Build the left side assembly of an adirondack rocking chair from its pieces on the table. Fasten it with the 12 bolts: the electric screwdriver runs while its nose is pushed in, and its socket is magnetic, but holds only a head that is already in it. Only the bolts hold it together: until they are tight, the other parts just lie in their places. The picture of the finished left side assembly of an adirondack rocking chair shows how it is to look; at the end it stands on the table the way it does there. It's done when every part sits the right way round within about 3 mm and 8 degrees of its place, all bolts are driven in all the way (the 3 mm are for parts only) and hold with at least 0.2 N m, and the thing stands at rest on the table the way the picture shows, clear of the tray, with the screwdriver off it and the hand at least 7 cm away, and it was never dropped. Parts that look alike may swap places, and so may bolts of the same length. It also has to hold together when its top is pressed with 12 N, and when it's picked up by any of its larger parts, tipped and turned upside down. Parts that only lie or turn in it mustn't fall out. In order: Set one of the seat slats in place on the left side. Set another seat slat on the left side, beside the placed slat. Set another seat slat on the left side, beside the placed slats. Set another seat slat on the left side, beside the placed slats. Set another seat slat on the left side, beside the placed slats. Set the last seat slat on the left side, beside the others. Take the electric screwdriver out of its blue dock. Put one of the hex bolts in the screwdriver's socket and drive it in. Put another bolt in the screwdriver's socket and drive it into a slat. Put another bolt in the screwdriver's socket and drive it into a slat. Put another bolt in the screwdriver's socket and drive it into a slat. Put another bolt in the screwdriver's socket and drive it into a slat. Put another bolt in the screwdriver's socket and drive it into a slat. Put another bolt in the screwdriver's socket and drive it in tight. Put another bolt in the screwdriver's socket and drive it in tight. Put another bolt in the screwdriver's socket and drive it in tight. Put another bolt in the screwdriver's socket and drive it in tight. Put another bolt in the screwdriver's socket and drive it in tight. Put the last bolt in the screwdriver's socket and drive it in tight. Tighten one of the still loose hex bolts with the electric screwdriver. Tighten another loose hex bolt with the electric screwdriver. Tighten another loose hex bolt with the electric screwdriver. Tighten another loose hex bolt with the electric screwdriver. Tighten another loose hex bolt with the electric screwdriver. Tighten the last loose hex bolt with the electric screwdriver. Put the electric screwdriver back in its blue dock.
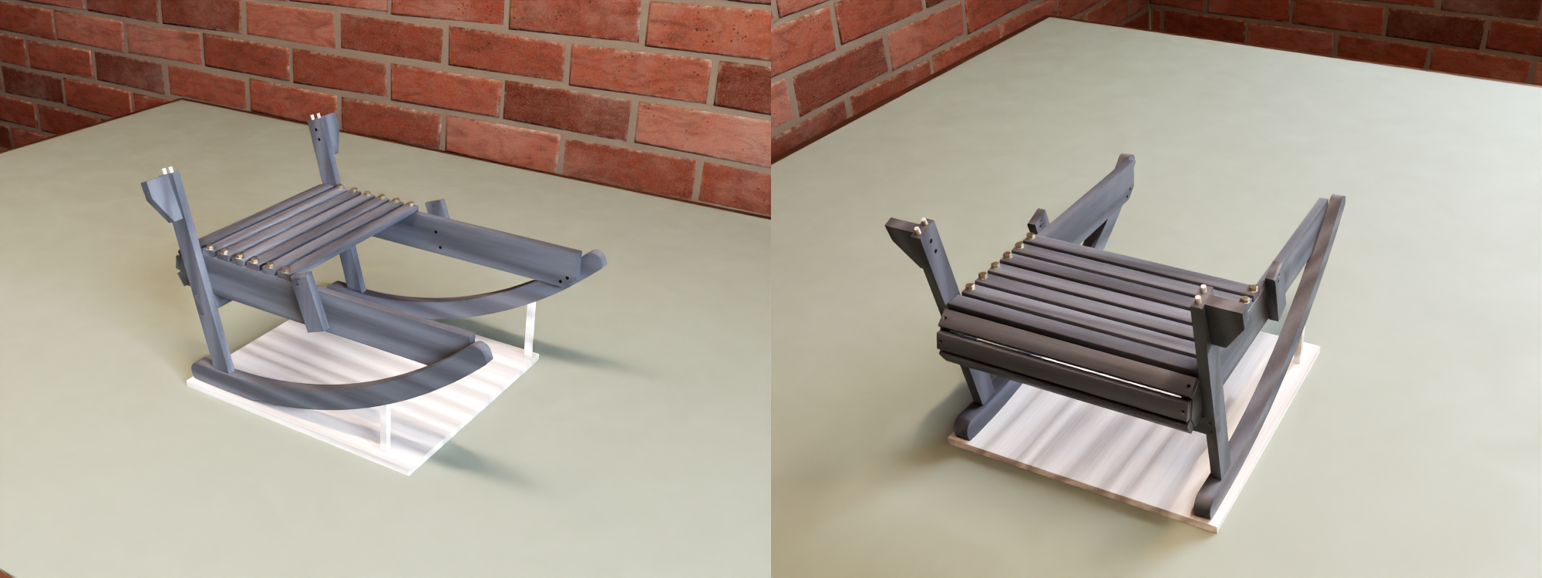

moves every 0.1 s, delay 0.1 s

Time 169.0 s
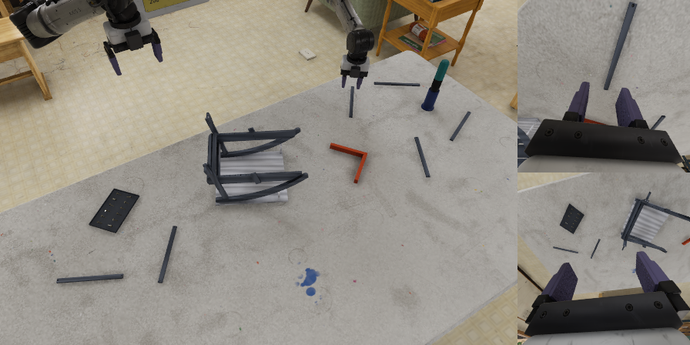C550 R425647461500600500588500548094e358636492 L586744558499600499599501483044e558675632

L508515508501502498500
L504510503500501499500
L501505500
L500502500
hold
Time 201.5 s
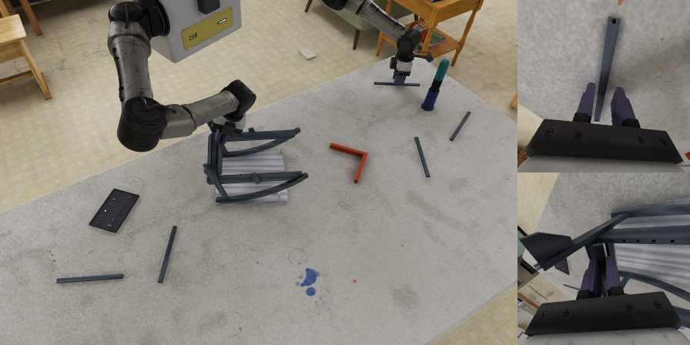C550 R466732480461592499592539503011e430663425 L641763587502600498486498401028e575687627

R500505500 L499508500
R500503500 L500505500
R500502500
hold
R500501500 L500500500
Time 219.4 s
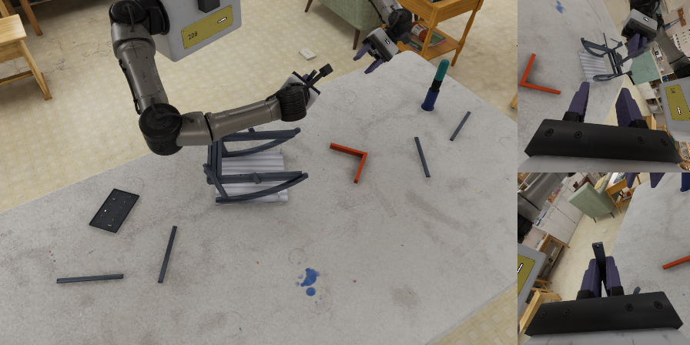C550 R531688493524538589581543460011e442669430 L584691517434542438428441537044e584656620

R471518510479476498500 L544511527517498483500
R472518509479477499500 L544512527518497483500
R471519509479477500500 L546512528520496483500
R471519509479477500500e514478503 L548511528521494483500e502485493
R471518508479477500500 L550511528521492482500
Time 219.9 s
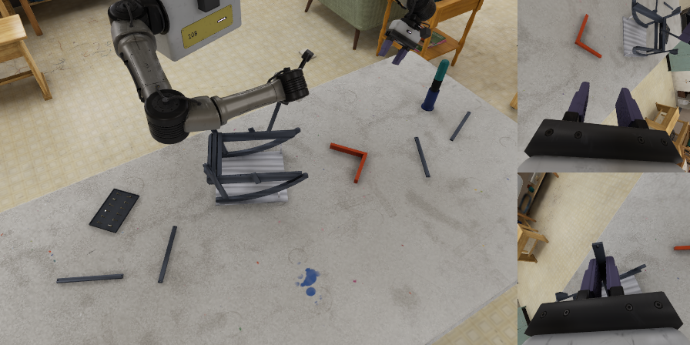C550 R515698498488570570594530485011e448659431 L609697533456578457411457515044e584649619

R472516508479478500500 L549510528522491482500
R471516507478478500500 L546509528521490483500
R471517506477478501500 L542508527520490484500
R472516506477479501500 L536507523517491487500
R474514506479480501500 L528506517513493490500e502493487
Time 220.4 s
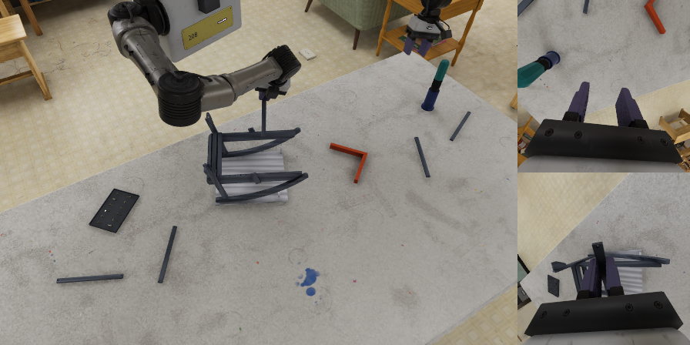C550 R499707502467591525594530513011e458648436 L634702548488598486402486486044e585645614

R478512504482483501500 L519505511509495492500
R483510503485487501500 L512503507506496494500
R488507502489491501500 L506502504
R493504502494494501500 L501500500501500499500
L500500499
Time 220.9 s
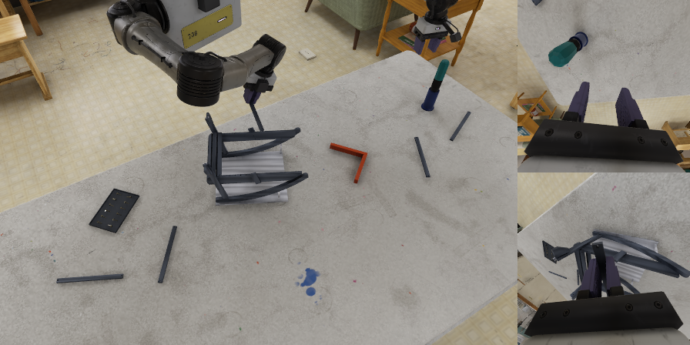C550 R489713504464593490589538527011e467644443 L642703554498600498403498478044e585643611

R499500500499500500500
R500500500
R500500501500500500500
hold
hold
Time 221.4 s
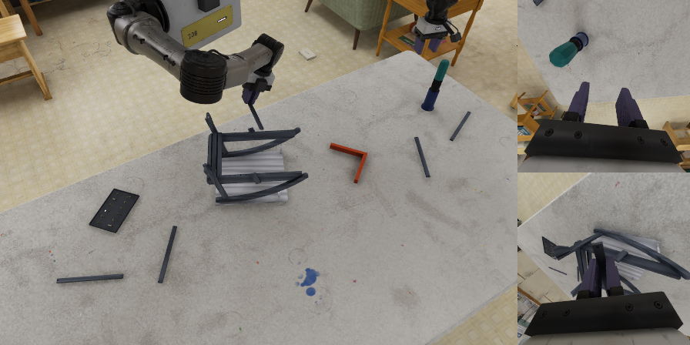C550 R489713504464592488588538527011e467643443 L642703553499600498402498478044e585643611

hold
B502500494
B508498480
B515496463
B521495448
B525495441
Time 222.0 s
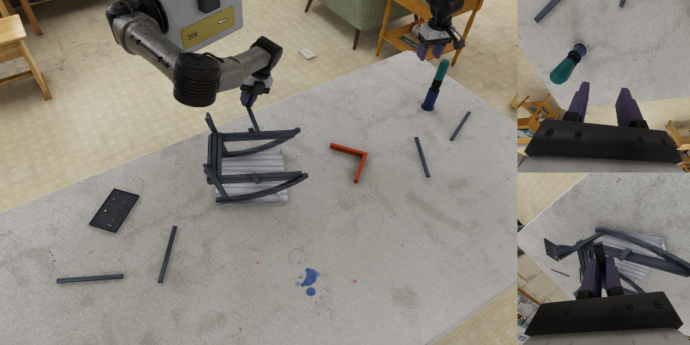C550 R486713497463592491590538521011e458643436 L643703534499600498401498486044e592643591

R500500499 B525496441
B522497448
B516499461
B508500479
hold
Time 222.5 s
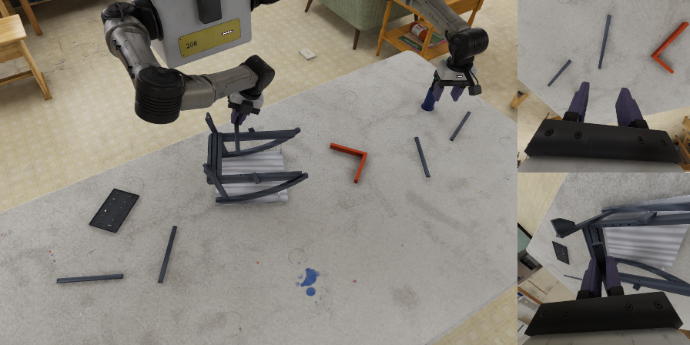C550 R479713479462592498592538503011e442644427 L640703486498600499400498505044e601643557

hold
hold
hold
hold
hold
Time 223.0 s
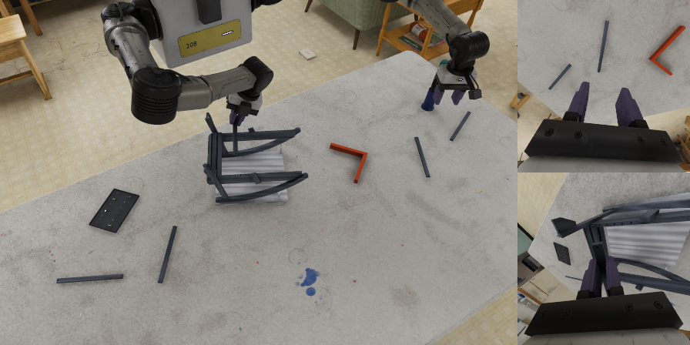C550 R479713480462592498592538503011e442644427 L640703487498600499400498505044e600643558

hold
hold
hold
hold
hold
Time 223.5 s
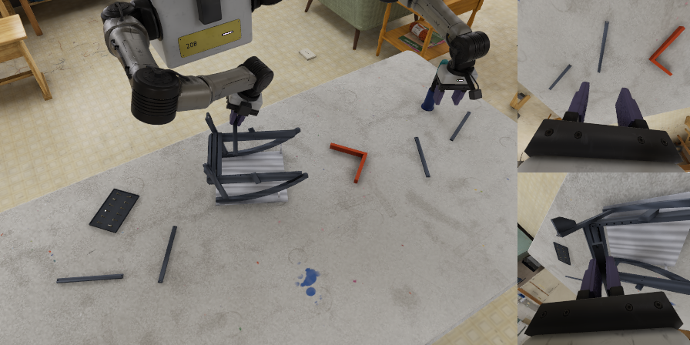C550 R479713480462592498592538503011e442644427 L640703487498600499400498505044e600643558

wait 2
L500503500
R500501500 L501508500
R499504500 L501516501
R497507500 L500524501
R495511499 L500534501
R494514499 L500541500
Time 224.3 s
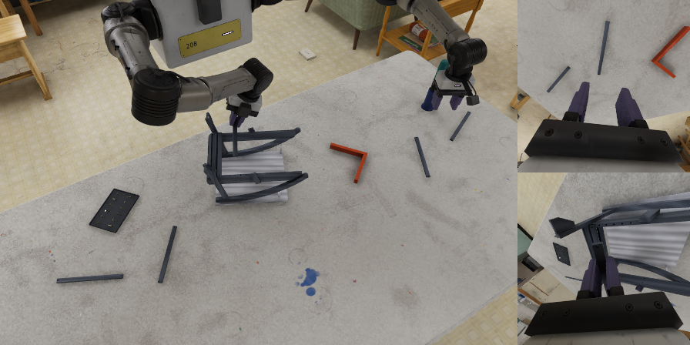C550 R479715480462592498592538503011e442645427 L640712487498600499400498505044e600648556

R492515499 L499547500
R492514500 L499550500500499500500
R493512500 L500549501
R495508500 L501543501
R498504500 L500535501
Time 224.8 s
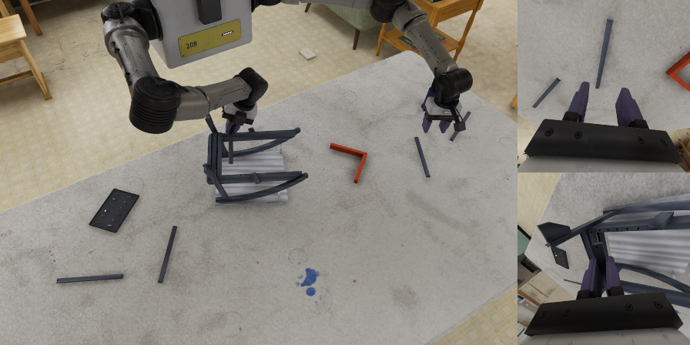C550 R475723480462592498592538503011e440650426 L640738488498600499400498504044e599661550

L500528501
L501520501
L500512501
L500505500
hold
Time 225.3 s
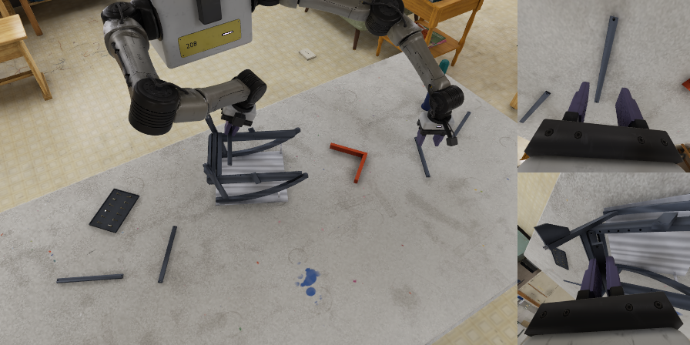C550 R474723480462592498592538503011e440650426 L640750488498600499400498504044e597667548

hold
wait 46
L500500500500500500484
R499501500 L500502499
R498504500 L500506499
R495508500 L500512499
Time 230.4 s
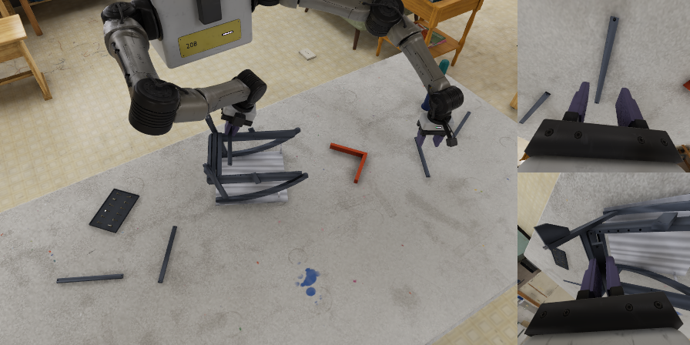C550 R474724480462592498592538503011e440651426 L640750488498600499400498504044e597667547

R493512500 L501519499
R493514499500499500500 L502522498500500499500
R493514499 L502521499
R494512500 L501518499
R496510500501500500500 L501514500
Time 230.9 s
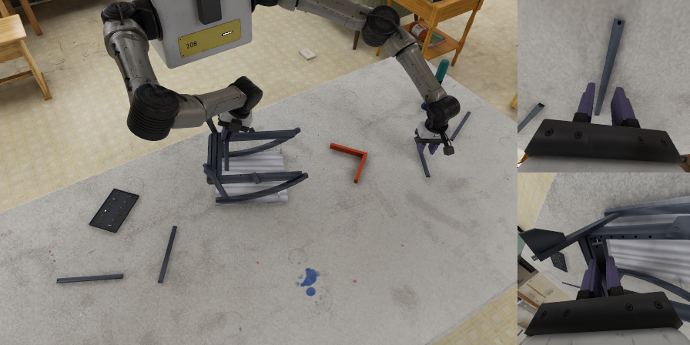C550 R471731480462592498592538504011e438655425 L641760487499600499400499504028e593675541

R498507500 L500511499
R499506500 L500509499
R499505500 L499508500
R500504500 L500505500
R500502500 L500502500
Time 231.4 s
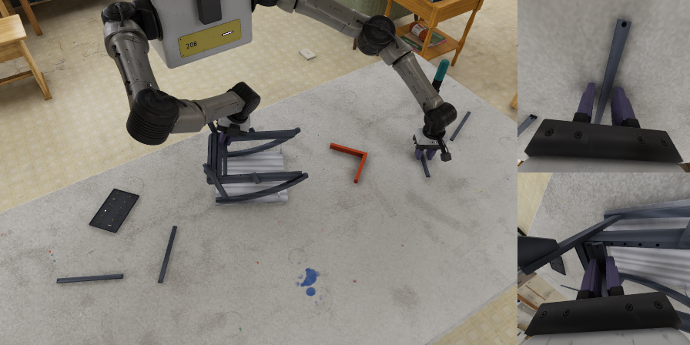C550 R470734480462592499592538504011e438658425 L641766487499600499400499504028e591679539

R500501499
hold
R500501500
R500501500500500500514 L500500500500500500472
R500500500500500500509
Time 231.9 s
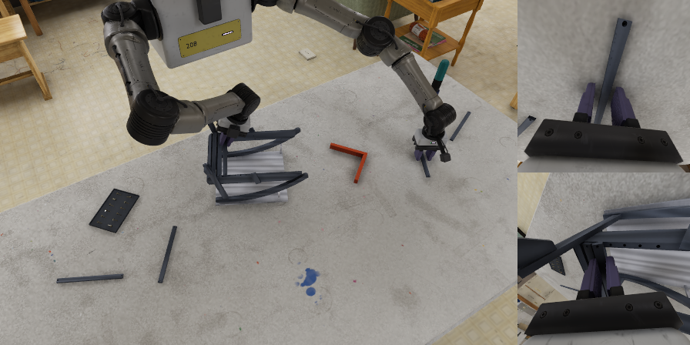C550 R470735479462592498592538504011e438658425 L641766487499600499400499504028e591679539

hold
hold
hold
hold
hold
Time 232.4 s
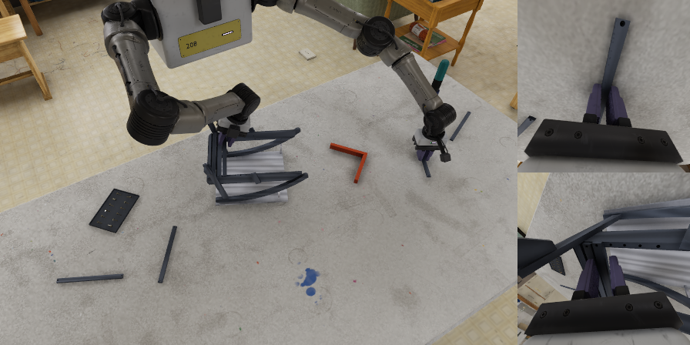C550 R470735479462592498592538504020e438658425 L641766487499600499400499504011e591679539

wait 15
R501499500 L500498500
R502497500 L500495501
R503493500 L501489501
R504488500 L500482500
R506480499501501500500 L495476498499501502500e510478511
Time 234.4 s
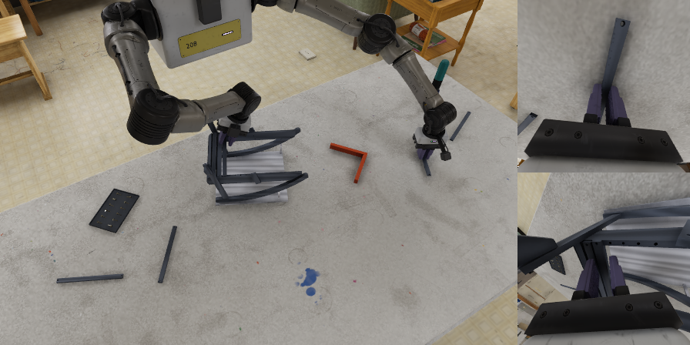C550 R471732479462592498592538504020e438656425 L641763487499600499400499504011e594675541

R508474499503503499516 L490472496497501504500
R509470498507507498500e487482495 L482468493494501507500
R507469498510511497500 L473466491491502510500
R506472495514516495500 L464467487489504513500
R505476494518519494500 L456471485487504516500
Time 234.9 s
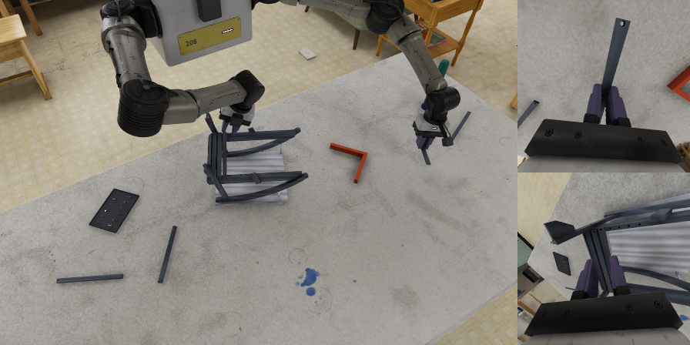C550 R475717478466593514594535496031e428649422 L631746484488599488401488507011e599663553

R505478493519520493500 L451472483486504517500
R507480493519521493500 L451472483486504517500
R509481491520522494500 L452471483486504518500
R511480489521523494500 L452470483486503518500
R514479486521524494500 L453471484487503517500
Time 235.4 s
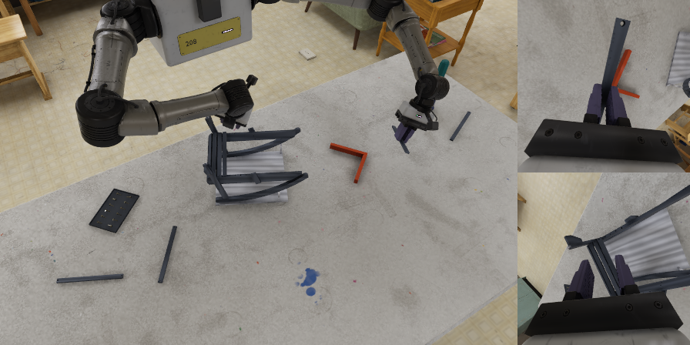C550 R479705474492583556591529470036e406655419 L605730475457584467410462521011e600661563

R516479484521525495500 L455473484487503516500
R520479481521525495500 L455472485488503516500
R523479479521524495500 L454470486488503517500
R526478478520523495500 L454469485488502517500
R528478477519523495500e492512502 L454469484489502517500
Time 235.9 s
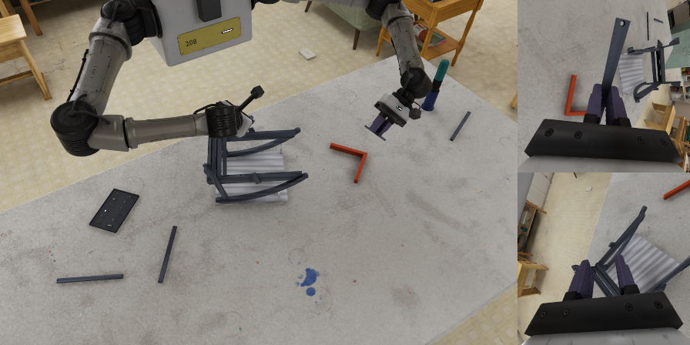C550 R489693464531554578574538445036e394664421 L580714467433558453426444536011e600664566

R530479474520524495500 L454468484489503516500e500507494
R533478471521524496500 L454468484489503516500
R536477469521525496500 L455467486490503516500
R538477467520525495500 L455468489491503516500
R537480470519523496500e512512502 L458470490492502515500
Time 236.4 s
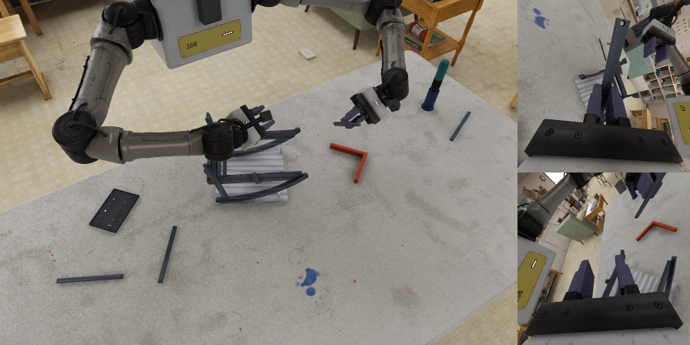C550 R507681449569521570550556434036e394672422 L555696459418526449446433552011e599669562

R536483475517520497500 L463473490493502513500
R531487483513515497500 L468477490494503512500
R525492490509510498500 L472481492495502510500
R517495497505506499500 L479486495496501507500
R511498502502503499500 L487492497498501504500
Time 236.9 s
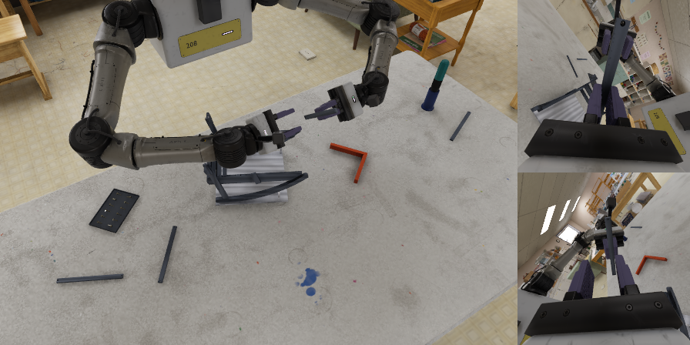C550 R523673438587501550535570438036e403675423 L537683454413501451464429561011e597676556

R506500503 L495496498
R503500501
L500500500
hold
hold
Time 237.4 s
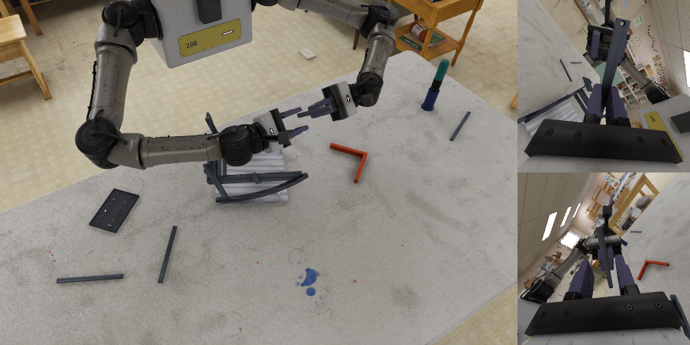C550 R526673439587500549534570438036e404676423 L534682453413499451466429562011e597676555

L500500500
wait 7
R501500501
R503500502
R507500504
R513500507501500500500
R516500509
R517500510
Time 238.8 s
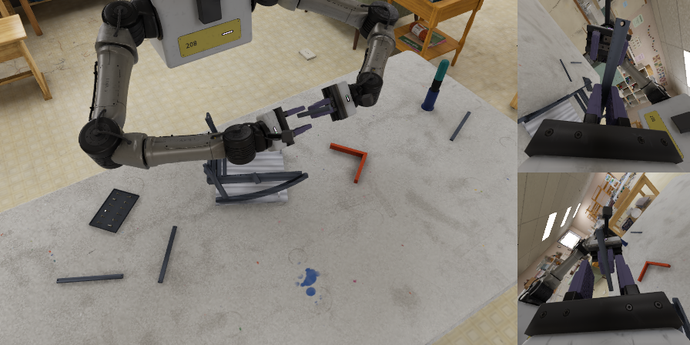C550 R530673441587500549534571438036e409676423 L534682453413499451466429562011e597676555

R516499509501501500500
R515499508
R513499507500500500500
R510500505
R507500504
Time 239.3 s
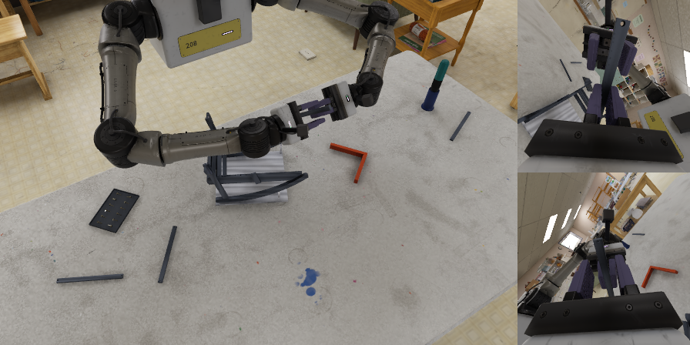C550 R538672446588499548534571439036e416676424 L534682453413499451466429562011e597676555

R505500503
hold
hold
R500500500500500500464
hold
hold
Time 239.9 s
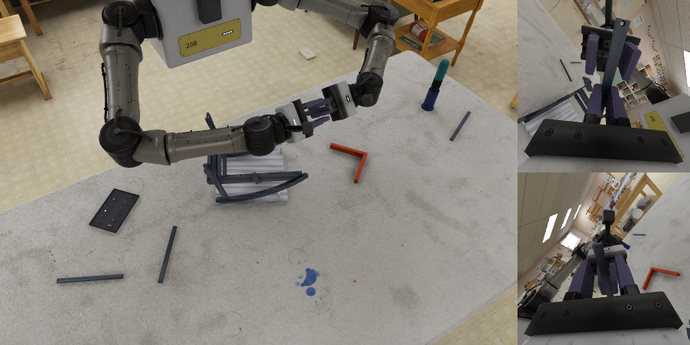C550 R540672447588500548534571439036e418676424 L534682453413499451466429562011e597676555

hold
hold
hold
hold
hold
